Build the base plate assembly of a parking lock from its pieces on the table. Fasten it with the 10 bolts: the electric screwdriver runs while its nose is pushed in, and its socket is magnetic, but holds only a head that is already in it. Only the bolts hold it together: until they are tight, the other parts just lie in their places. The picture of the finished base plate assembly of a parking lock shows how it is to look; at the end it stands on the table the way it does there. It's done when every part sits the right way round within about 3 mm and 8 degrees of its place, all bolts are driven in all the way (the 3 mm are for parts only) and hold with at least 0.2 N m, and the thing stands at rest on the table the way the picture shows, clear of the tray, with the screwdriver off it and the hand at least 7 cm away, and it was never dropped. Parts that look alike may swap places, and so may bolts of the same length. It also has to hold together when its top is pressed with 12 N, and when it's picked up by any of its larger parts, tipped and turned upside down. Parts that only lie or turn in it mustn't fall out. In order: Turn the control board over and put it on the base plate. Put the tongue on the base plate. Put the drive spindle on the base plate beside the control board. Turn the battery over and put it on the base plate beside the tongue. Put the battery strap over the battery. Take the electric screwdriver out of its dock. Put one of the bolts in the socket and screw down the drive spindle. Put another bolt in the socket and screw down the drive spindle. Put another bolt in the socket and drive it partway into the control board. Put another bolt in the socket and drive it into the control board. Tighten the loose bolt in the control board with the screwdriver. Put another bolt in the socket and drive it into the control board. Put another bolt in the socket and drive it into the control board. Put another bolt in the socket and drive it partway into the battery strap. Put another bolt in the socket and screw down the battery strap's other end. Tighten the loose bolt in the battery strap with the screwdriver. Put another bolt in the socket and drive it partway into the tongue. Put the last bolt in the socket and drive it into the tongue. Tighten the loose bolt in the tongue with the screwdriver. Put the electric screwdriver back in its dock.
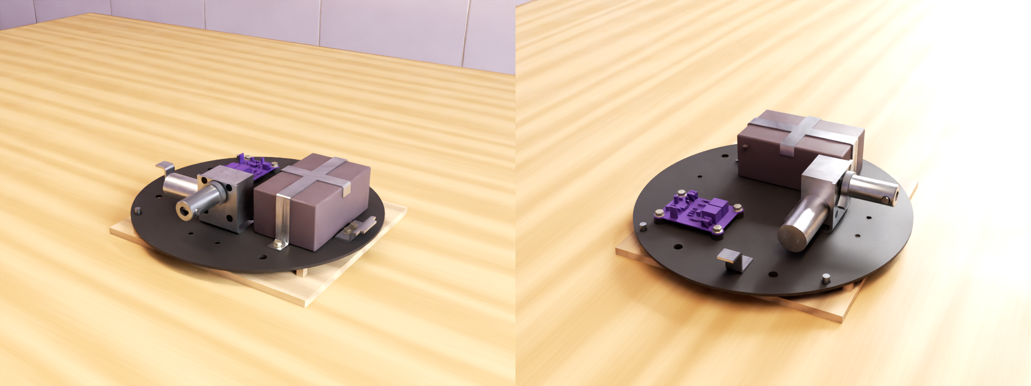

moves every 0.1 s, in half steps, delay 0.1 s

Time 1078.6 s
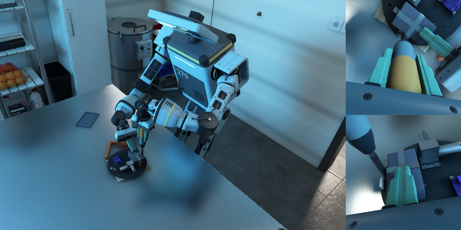C536 R464758513548538421415499448000e462729629 L475735514496600497418499558034e551695498

hold
hold
hold
hold
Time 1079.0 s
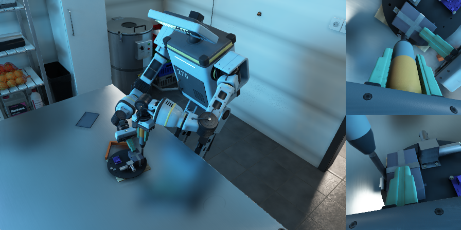C536 R464758513548538421415499448000e462729629 L475735514496600497418499558034e551695498

hold
hold
hold
hold
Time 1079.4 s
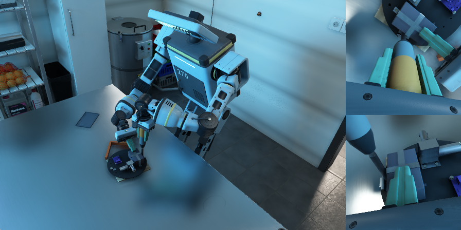C536 R464758513548538421415499448000e462729629 L475735514496600497418499558034e551695498

hold
hold
hold
hold
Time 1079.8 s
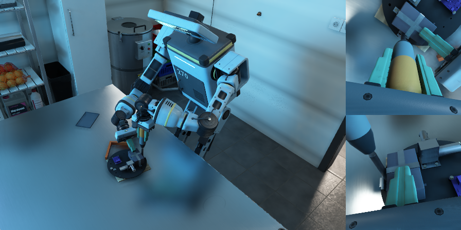C536 R464758513548538421415499448000e462729629 L475735514496600497418499558034e551695498

hold
hold
hold
hold
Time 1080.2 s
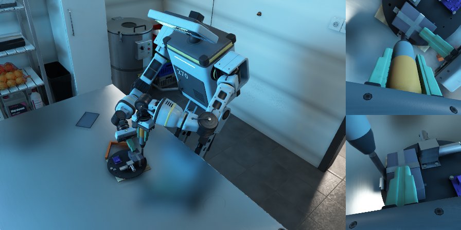C536 R464758513548538421415499448000e462729629 L475735514496600497418499558034e551695498

hold
hold
hold
hold
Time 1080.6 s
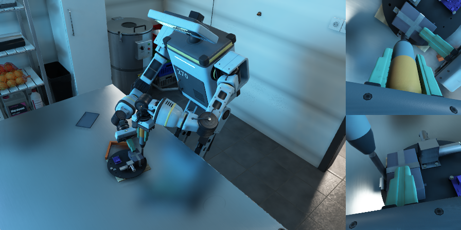C536 R464758513548538421415499448000e462729629 L475735514496600497418499558034e551695498

hold
hold
hold
hold
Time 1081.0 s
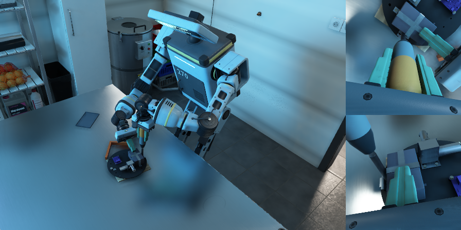C536 R464758513548538421415499448000e462729629 L475735514496600497418499558034e551695498

hold
hold
L499514498
L499512498
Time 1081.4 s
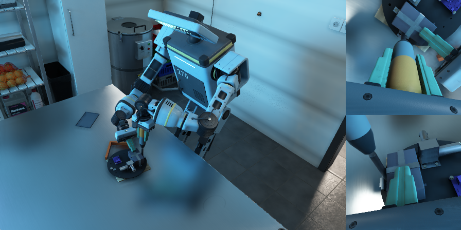C536 R464758513548538421415499448000e462729629 L475735514496600497418499558034e551695498

L499510498
L499508498
L499506498
L499506498
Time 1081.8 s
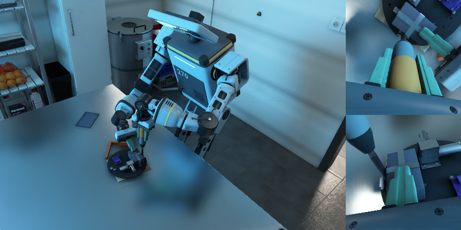C536 R464758513548538421415499448000e462729629 L475734514496600497418499558034e551695498

L497504500
L497502500
L498502501
L498498501
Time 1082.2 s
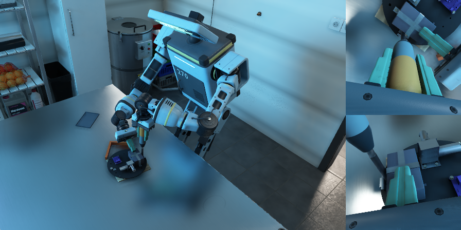C536 R464758513548538421415499448000e462729629 L475734514496600497418499558034e551694498

L500496500
L499494498
L500490500
L498488501
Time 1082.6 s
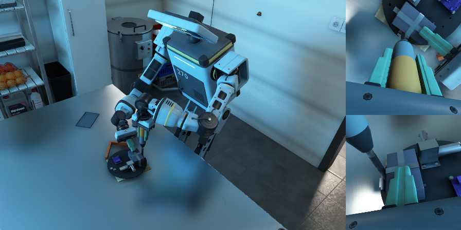C536 R464758513548538421415499448000e462729629 L475734514496600497418499558034e551695498

L500486500
L500482500
L500480500
L498478501
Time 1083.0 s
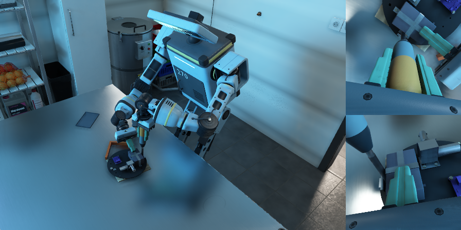C536 R463758513548538421415499448000e462729629 L475734514496600497418498558034e551695498

L498476501
hold
hold
hold
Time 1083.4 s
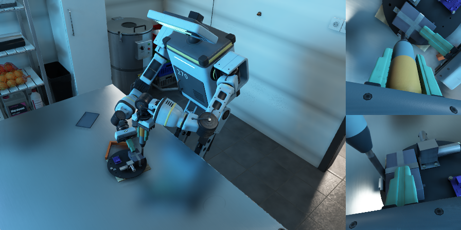C536 R463758513548538421415499448000e462729629 L475734514496600497418499558034e551695498

hold
hold
hold
hold
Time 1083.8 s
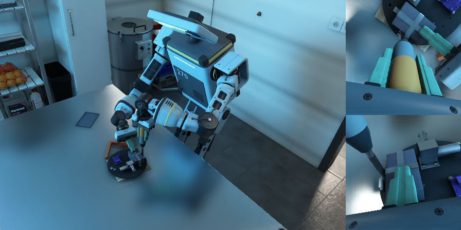C536 R463758513548538421415499448000e462729629 L475734514496600497418499558034e551695498

hold
hold
hold
hold
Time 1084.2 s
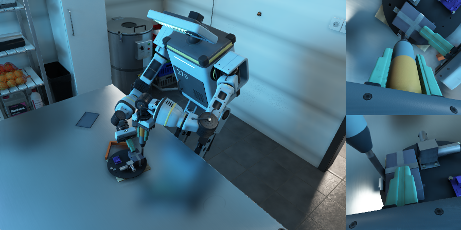C536 R463758513548538421415499448000e462729629 L475734514496600497418499558034e551695498

hold
hold
hold
hold
